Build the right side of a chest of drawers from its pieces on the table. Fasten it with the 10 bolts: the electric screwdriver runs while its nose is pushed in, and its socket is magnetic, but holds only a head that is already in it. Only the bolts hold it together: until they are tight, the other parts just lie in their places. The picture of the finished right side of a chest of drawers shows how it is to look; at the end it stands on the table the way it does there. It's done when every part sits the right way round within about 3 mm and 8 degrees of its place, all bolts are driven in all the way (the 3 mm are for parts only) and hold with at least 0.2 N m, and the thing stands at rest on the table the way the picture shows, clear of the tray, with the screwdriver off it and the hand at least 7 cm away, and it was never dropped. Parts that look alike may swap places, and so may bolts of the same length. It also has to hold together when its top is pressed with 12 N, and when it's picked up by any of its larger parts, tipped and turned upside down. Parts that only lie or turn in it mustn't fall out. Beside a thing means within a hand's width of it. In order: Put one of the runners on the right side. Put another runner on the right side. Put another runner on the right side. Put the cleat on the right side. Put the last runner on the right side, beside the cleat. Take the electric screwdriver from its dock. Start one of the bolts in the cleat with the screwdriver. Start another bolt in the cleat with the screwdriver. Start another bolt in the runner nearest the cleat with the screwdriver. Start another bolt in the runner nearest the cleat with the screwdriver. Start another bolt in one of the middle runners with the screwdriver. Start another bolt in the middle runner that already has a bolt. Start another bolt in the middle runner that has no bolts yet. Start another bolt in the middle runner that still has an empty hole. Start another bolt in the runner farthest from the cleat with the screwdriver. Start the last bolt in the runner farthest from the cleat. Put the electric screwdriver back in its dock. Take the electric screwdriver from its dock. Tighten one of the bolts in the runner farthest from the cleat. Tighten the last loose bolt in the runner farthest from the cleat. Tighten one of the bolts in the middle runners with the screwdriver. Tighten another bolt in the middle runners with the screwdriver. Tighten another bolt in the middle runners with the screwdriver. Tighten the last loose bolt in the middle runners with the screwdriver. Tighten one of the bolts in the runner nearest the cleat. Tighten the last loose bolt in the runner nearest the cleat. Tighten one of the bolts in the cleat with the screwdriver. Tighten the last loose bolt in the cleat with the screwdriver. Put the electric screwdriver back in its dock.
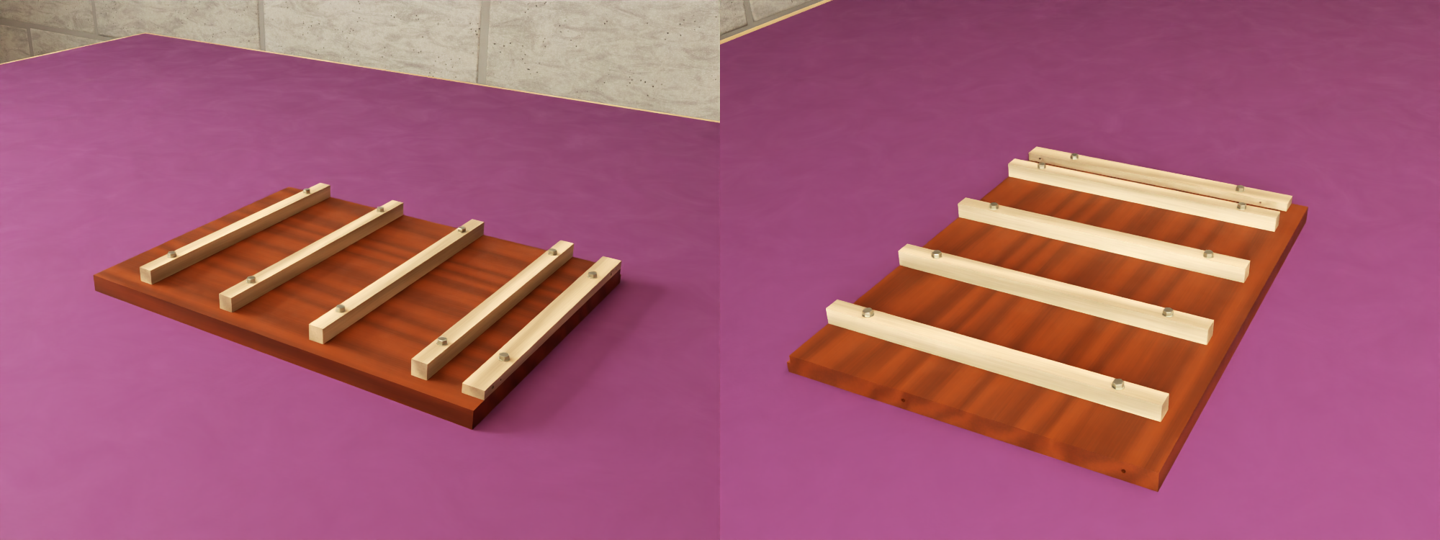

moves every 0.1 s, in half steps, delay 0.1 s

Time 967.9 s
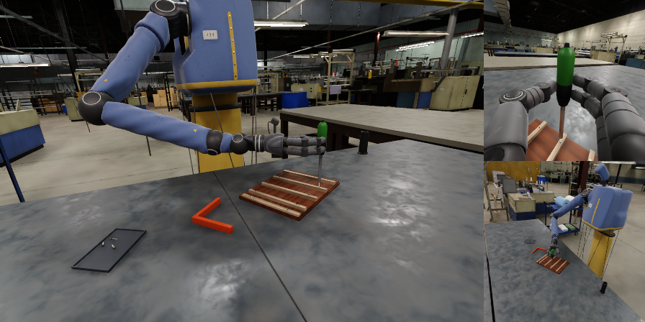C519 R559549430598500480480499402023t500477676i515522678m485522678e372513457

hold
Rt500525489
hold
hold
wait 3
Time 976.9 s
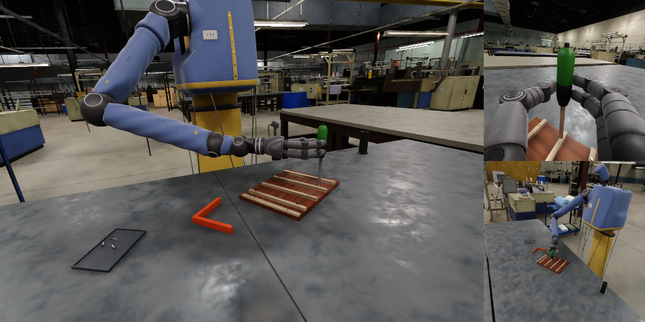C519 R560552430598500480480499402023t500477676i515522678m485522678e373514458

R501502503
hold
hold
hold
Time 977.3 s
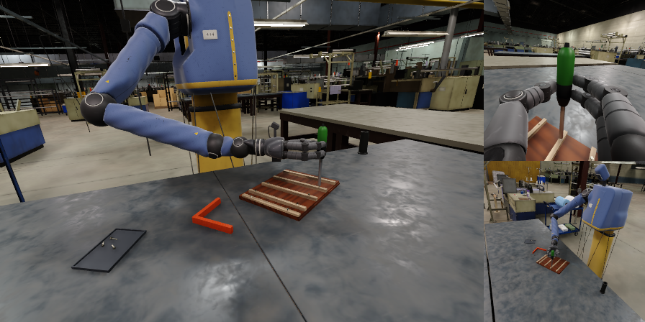C519 R560553430598500480480499402023t500477676i515522678m485522678e373514458

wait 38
R501502503
R501506503
R501508503
hold
R501506503
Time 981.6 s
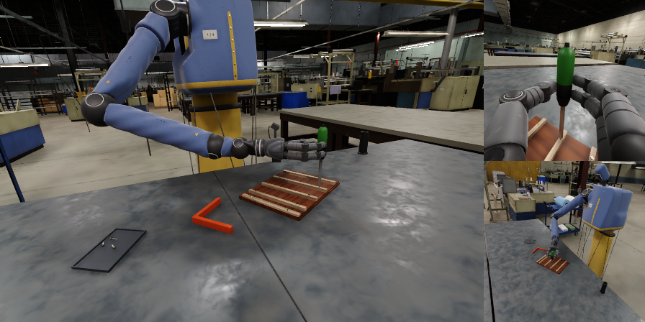C519 R560553430598500480480499402023t500477676i515522678m485522677e374514458

R501506504
R501506504
hold
hold
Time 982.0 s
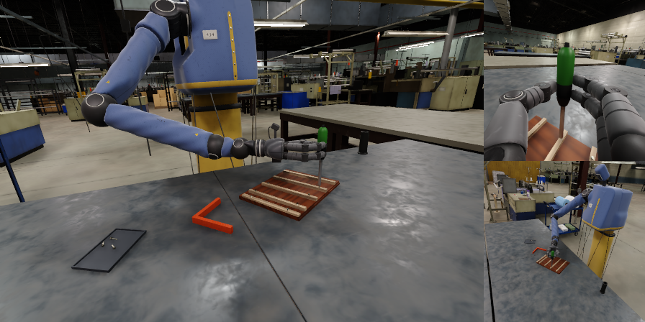C519 R560553430598500480480499402023t500477676i515522678m485522677e374514458

hold
hold
hold
hold
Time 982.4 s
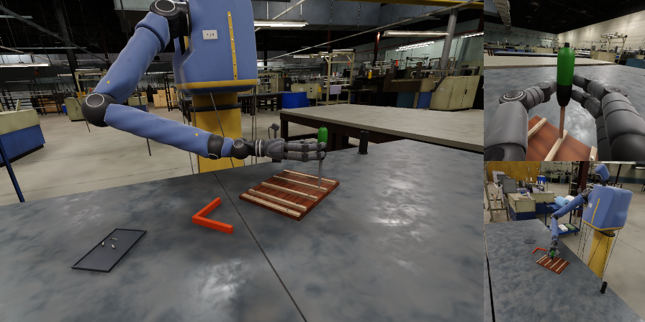C519 R560554430598500480480499402023t500477676i515522678m485522678e374514458

hold
hold
hold
hold
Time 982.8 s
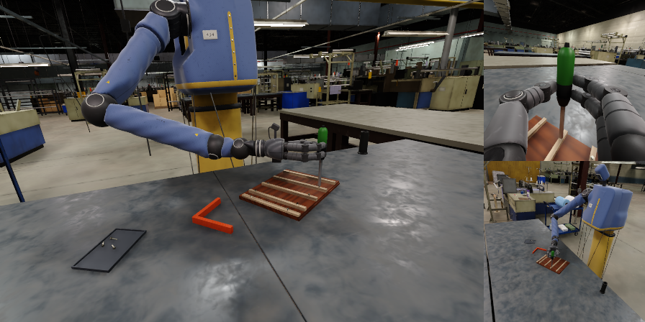C519 R560554430598500480480499402023t500477676i515522678m485522678e374514458

hold
hold
hold
hold
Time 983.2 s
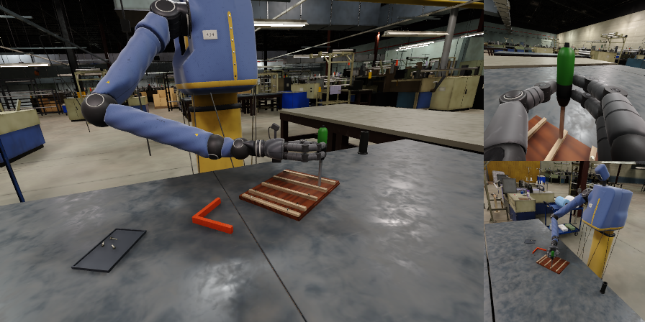C519 R560554430598500480480499402023t500477676i515522678m485522678e374514458

hold
hold
hold
hold
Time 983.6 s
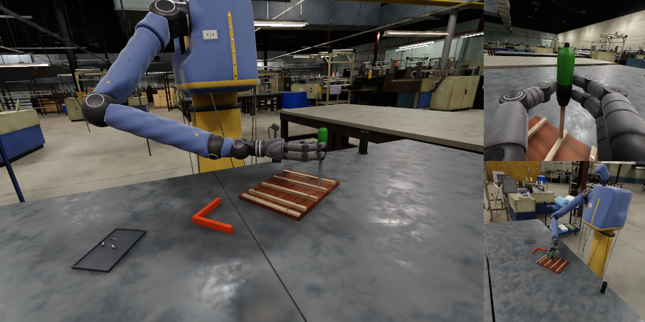C519 R560554430598500480480499402023t500477676i515522678m485522678e374514458

hold
hold
hold
hold
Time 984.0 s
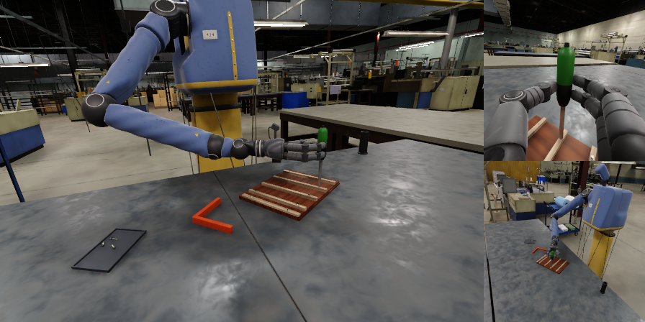C519 R560554430598500480480499402023t500477676i515522678m485522678e374514458

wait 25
Ri500479491
hold
hold
hold
hold
hold
hold
R501498503
R501490503
R499488502
R501486503
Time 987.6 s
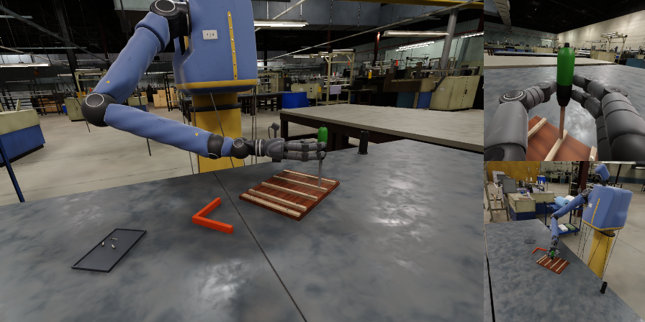C519 R560553430598500480480499402023t500477676i515522678m485522678e373514458

R501486503
hold
hold
hold
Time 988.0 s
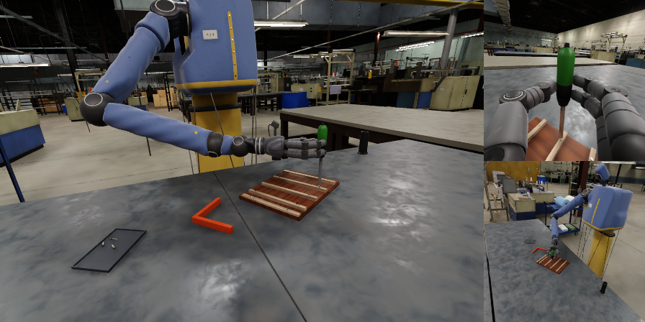C519 R560552430598500480480499402023t500477676i515522678m485522678e373513458

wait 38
R501494503
R503490503
R501482503
R499474504e495488492
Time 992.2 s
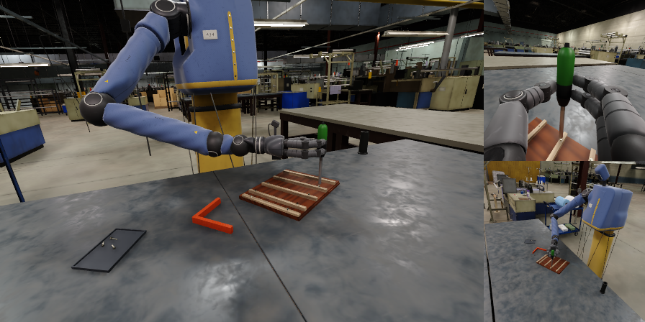C519 R560550430598500480480499402023t500477676i515522678m485522678e373513458

R486464503
R470454502497500503500
R442456496490500509500e437448486
R418464492483498517500
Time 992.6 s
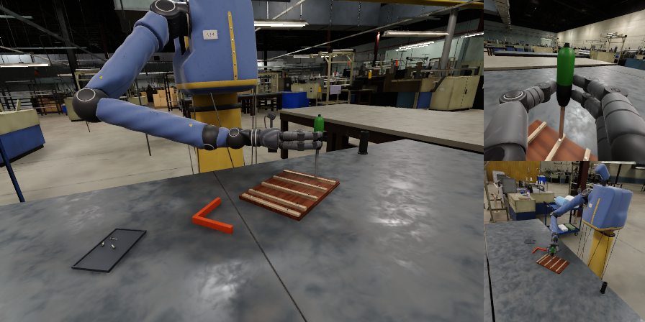C519 R555543430598501480480498402023t500477676i515522678m485522678e369510456

R408478490477496528500i500479492
R412488491471496534500e419408483
R421496495467492539500
R427502495467490539500
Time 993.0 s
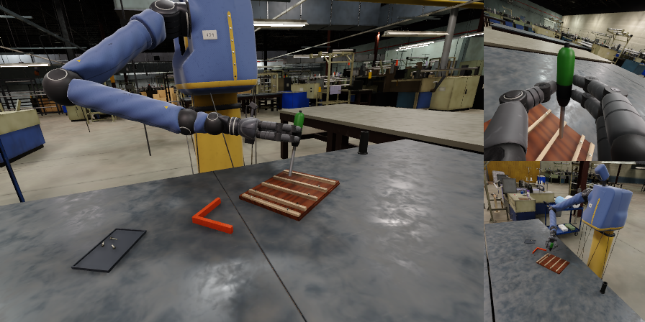C519 R536540428596517480484477404023t500477676i515522678m485522678e352494453

R432508494467488539500
R432514494469486540500e458422487
R429516496470484540500
R427516495471482538500
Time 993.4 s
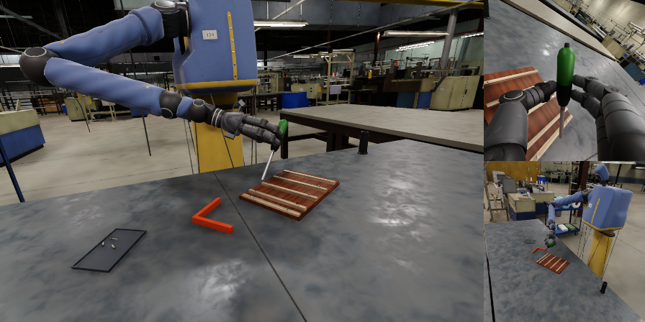C519 R521543427590539481502453412023t500477676i515522678m485522678e341477451

R429518496471480538500e471432492
R431518492473478539500m500482494
R432520493475476540500
R434518493475474540500
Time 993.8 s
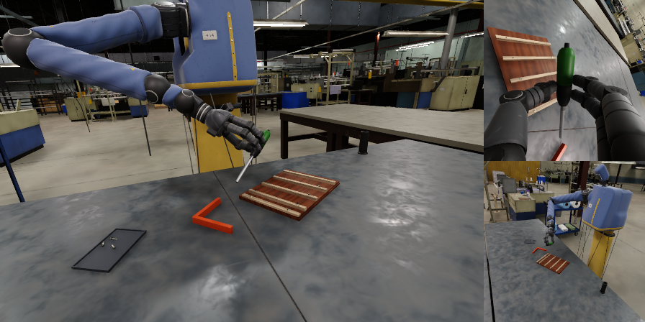C519 R504548425578560484531439427023t500477676i515522678m485522678e334461449

R434518495477472539500m500481493
R432516493477470539500e499444485
R432518493479470539500
R434518493482468538500
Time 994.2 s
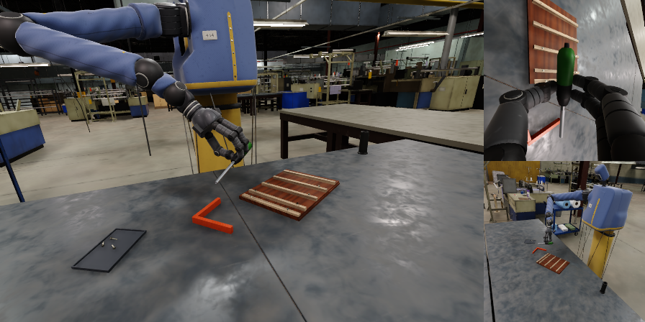C519 R490553423564576486560440447023t500477676i515522678m485522678e332451447

R434518493484466539500
R434518493485466537500
R434520493486464538500e523462477
R436522496489464536500
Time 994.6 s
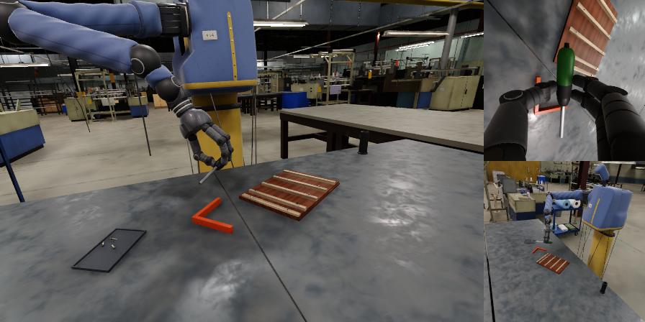C519 R475558422546588491584453471023t500477676i515522678m485522678e334444444

R437520492491464537500
R436522496493462538500
R436522494495460537500e541472470
R437524492498460535500
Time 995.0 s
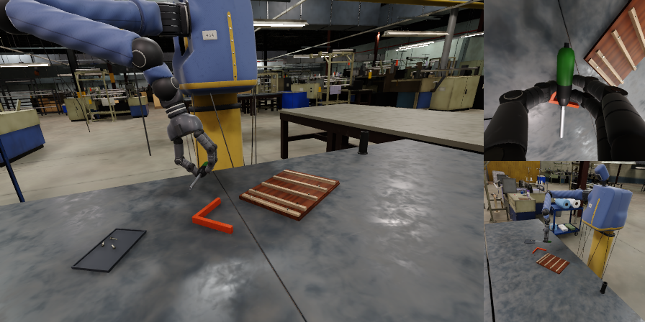C519 R461563420526597495597474498023t500477676i515522678m485522678e340438439

R434528493498462535500
R429534496500462534500
R430538494501468528500e527496484
R436544494503476520500
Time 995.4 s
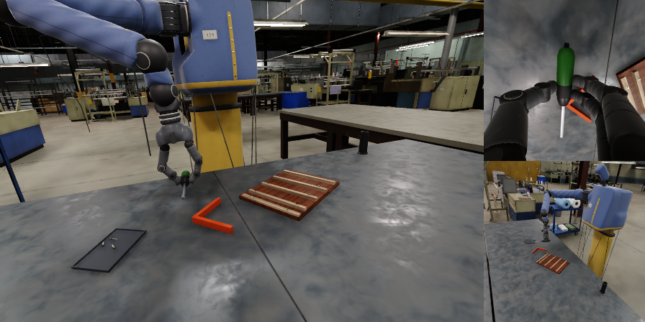C519 R446571418505600498597495524023t500477676i515522678m485522678e346436435

R448548496502486513500
R463548497501492509500
R477542498
R489536502
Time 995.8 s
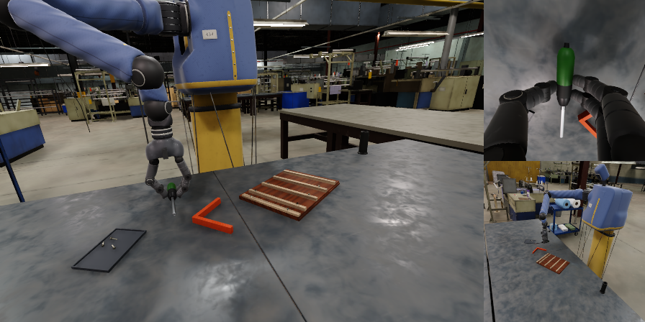C519 R438580417499600500595501531023t500477676i515522678m485522678e347439435

R497524503
R501514503e503506499
R501506503
hold
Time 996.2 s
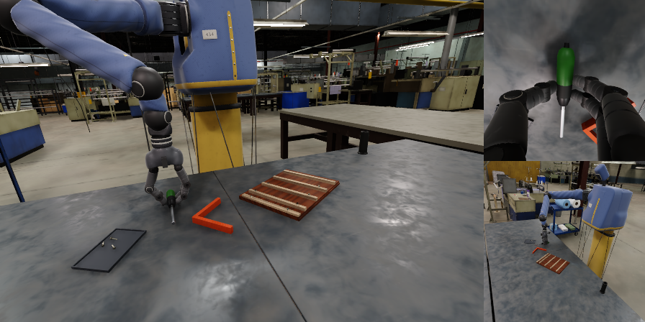C519 R437586417499600500595501531023t500477676i515522678m485522678e348442435

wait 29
Ri500480492
hold
hold
hold
hold
hold
R501498503
R503502503
R503504503m500480492
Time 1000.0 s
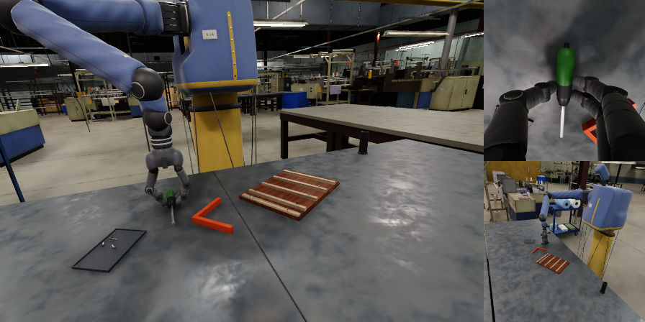C519 R437586417499600500595501531023t500477676i515522678m485522678e348442435

R501504503
R501504503
R501502503
R502500501
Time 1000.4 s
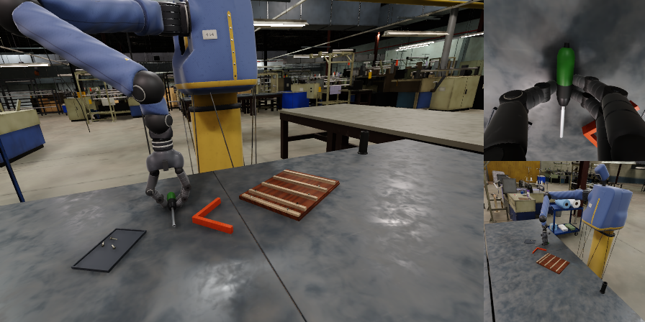C519 R437588418499600500595501531023t500477676i515522678m485522678e349443435

R500498500
R500500500t500513496i500489497m500490497
Rt500499500i500499500m500499500
Rt500498500i500501500m500501500
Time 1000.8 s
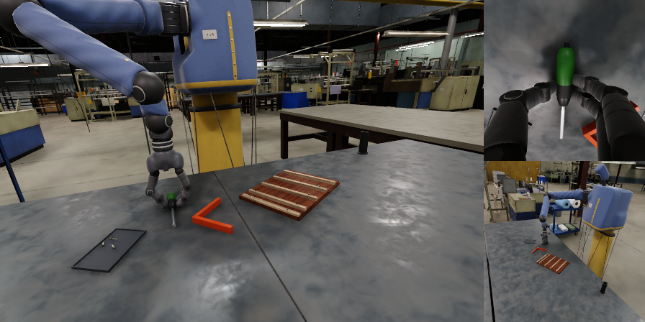C519 R437588418499600500595501531024t500476677i515522678m485522678e348443435

Rt500498500i500503500m500503500
Rt500497500i500504500m500504500
Rt500493500i500508500m500508500
hold
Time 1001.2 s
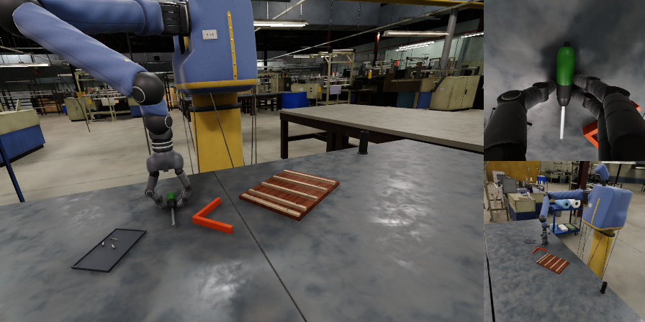C519 R437589417499600500595501531034t500471677i515527678m485527678e348443435

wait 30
R501498503
R502500501t500502500i500498500m500498500
R502502501t500505500i500495500m500495500
Rt500505500
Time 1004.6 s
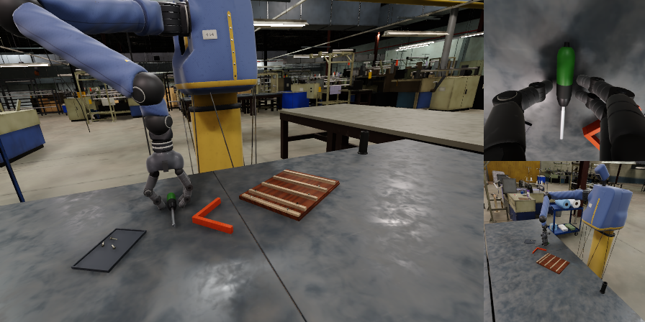C519 R437589417499600500595501531042t500467677i515531678m485532678e349443435

Rt500505500i500495500m500495500
R499500502t500505500i500495500m500495500
Rt500505500i500495500m500495500
Rt500506500i500495500m500495500
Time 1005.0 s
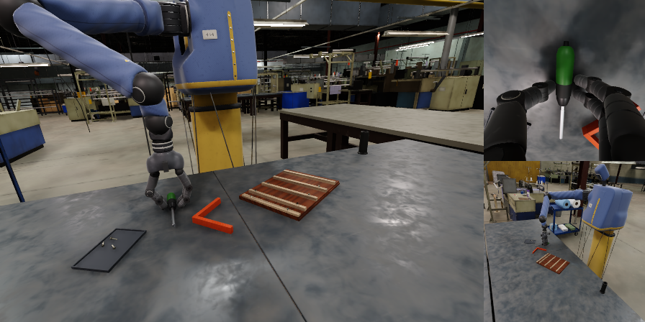C519 R437589417499600500595501531030t500474677i515525678m485526678e348444435

Rt500500499i500495500m500495500
Rt500503499i500499500m500499500
Rt500513495i500492497m500492497
Rt500523491i500486495m500486495
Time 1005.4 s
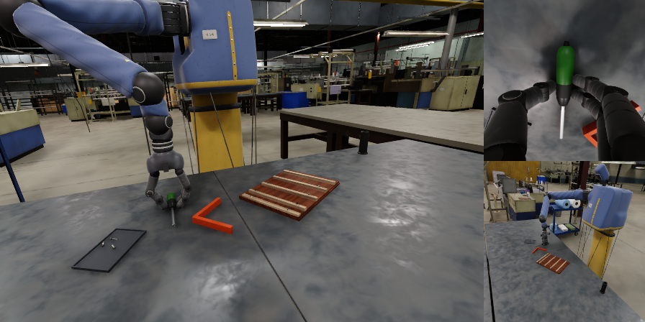C519 R437589417499600500595501531027t500474677i515523678m485523678e349444435

Rt500527488i500480492m500481493
Rt500525489
Rm500480493
hold
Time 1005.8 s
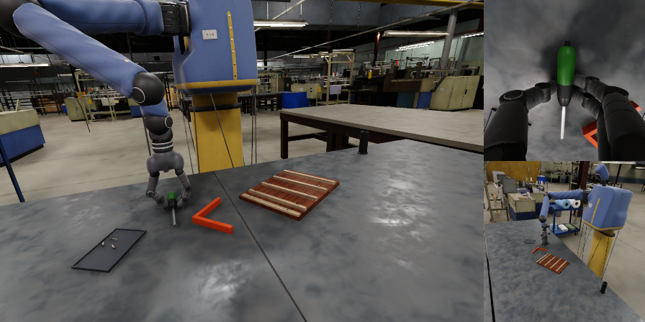C519 R437589417499600500595501531023t500478676i515523678m485523678e349444435

hold
hold
hold
hold
hold
hold
hold
hold
Rt500524490
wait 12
Rm500480492
hold
hold
Ri500480492
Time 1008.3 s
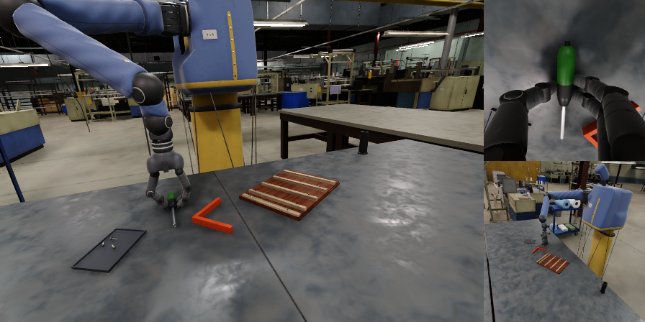C519 R437589417499600500595501531023t500478676i515523678m485523677e348444435

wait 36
Rt500523490
hold
hold
hold
hold
hold
hold
hold
hold
hold
hold
hold
hold
hold
hold
hold
R499492502
R499482504
R496464501
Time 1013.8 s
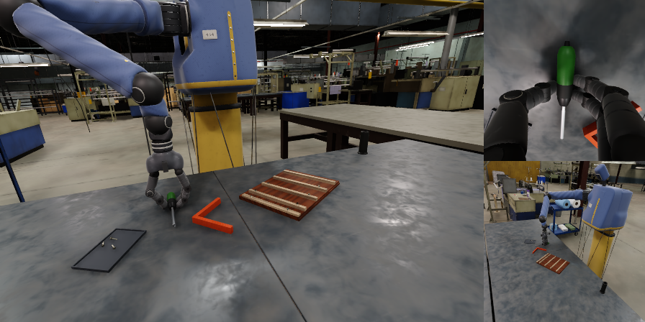C519 R437588417499600500595501531023t500477676i515523677m485523677e348444435

R485446495497496501500
R467438486497488503500i500480492e471460511
R448442475495478507500
R439450467496470511500
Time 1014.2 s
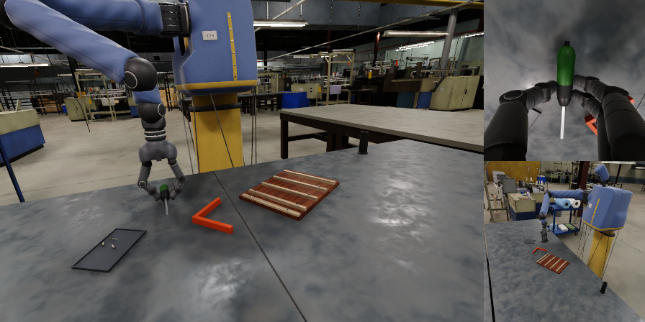C519 R430577414497600497592504539023t500477676i515523677m485523677e342436438

R438456467495466513500m500480492
R438468471495464513500e477470515
R436474472495464513500
R434480472495464513500
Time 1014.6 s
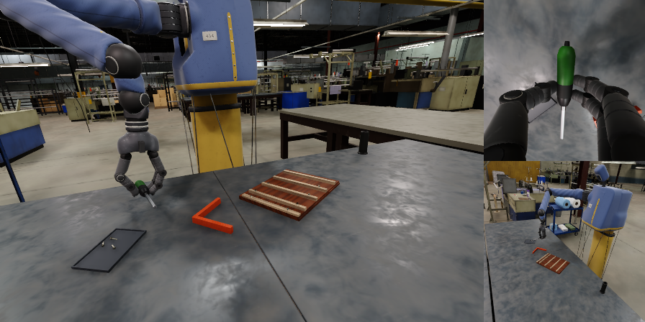C519 R416570407490599492579512561023t500477676i515523677m485523677e336429441

R436486472497464514500
R436482471496464516500e480484514
R437484469496464516500
R437488469496466516500
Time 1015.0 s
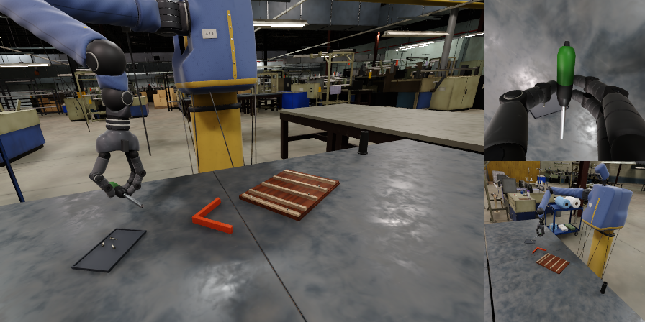C519 R402568400483598487558520579023t500477676i515523677m485523677e331426444

R434490470498466516500
R434488470498466516500e483488513
R436492471498466516500
R437498469500468517500t500523491e475516521
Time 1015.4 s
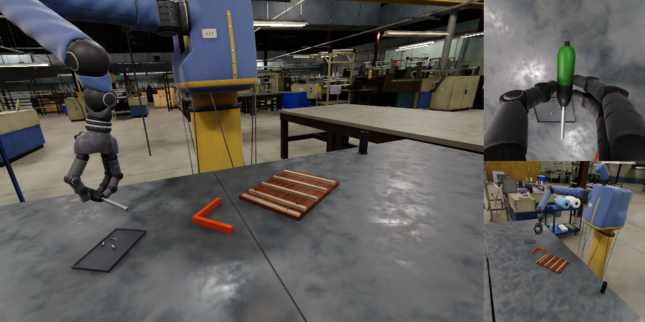C519 R388567393477595481534526590023t500477676i515523677m485523677e327424447

R435502468501470515500
R438518471500478513500
R454532475499486508500
R473536482t500524490
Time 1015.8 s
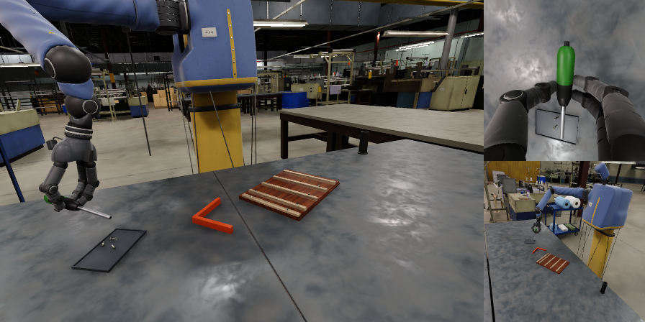C519 R376571386472593478517527595023t500477676i515522677m485523677e324427450

R491538490499498502500
R503532499
R508520503
R507508505
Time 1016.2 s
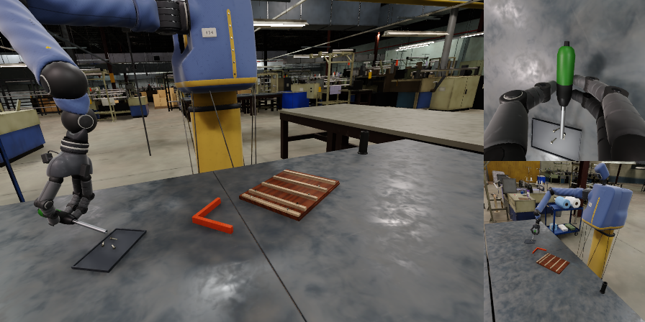C519 R375579385471593478515527595023t500477676i515522677m485523677e326431449

hold
hold
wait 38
R501498503
R501504504
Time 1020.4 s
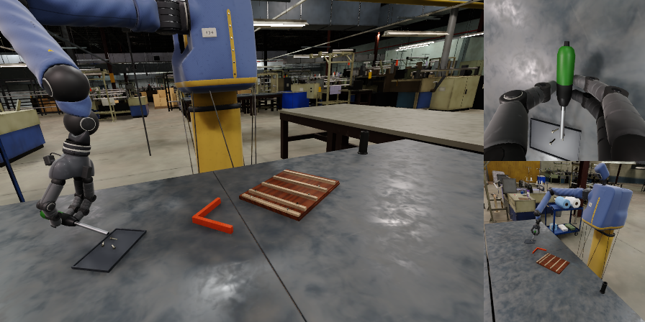C519 R375579385471593478516528595023t500477676i515522677m485523677e326431449

R501510504
R501512504
R501510503i500481493
R501504503
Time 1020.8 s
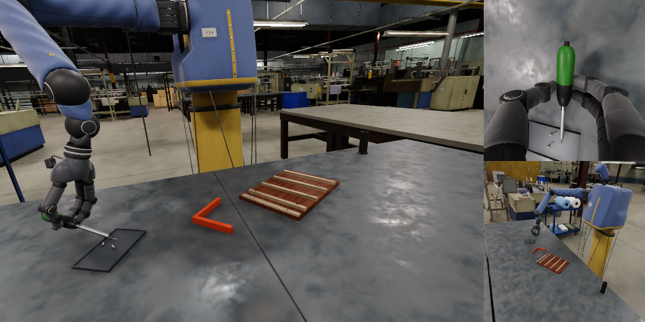C519 R375582385471593478516528595023t500477676i515522677m485523677e327433448

R501500503
hold
hold
Ri500480493
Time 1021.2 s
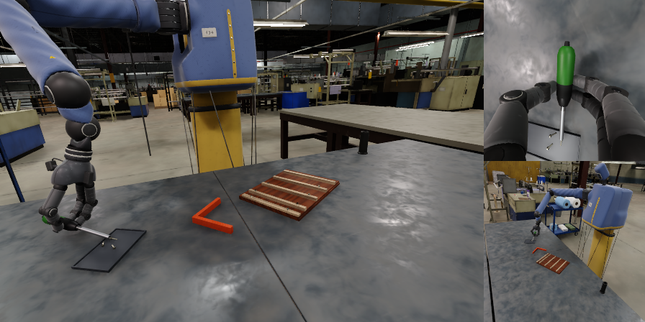C519 R375583385471593478516528595023t500477676i515522677m485522677e327433448

hold
hold
hold
hold
Rm500481493
hold
hold
hold
hold
hold
hold
hold
hold
hold
hold
hold
hold
hold
Ri500480492
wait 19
R506496502
R508496503
R510494502
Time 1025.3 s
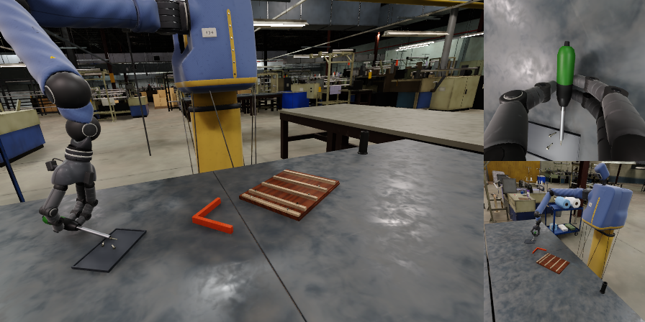C519 R376583385471593478516528595023t500477676i515522677m485522677e328433448

R512494502
R516494502500502500500
R519496500
R522496499500504500500
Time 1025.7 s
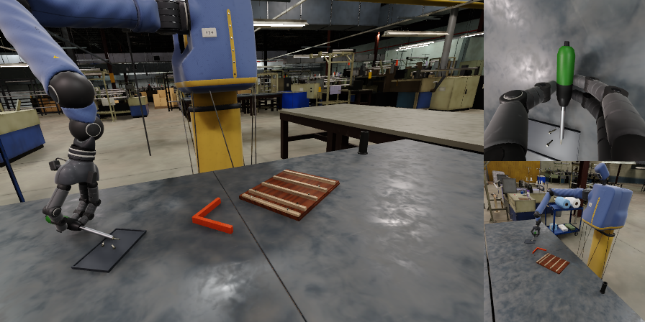C519 R378583385471593478516527595023t500477676i515522677m485523677e329434446

R524496498
R526494499
R524494498499502502500
R524494498
